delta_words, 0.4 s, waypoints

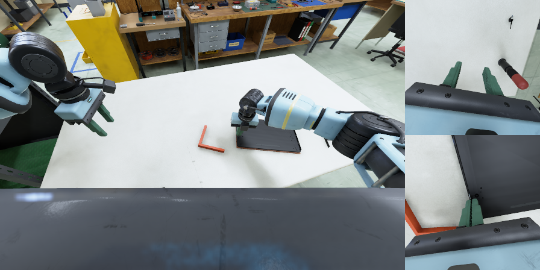R 185 559 390, 0 100 0, 99 0 -10, 2. L -310 341 265, 1 100 0, 0 0 -100, 47. Base. Head 0 56. Camera 1362, 0 83 56, 100 0 0

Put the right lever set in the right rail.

R down 2 open 3
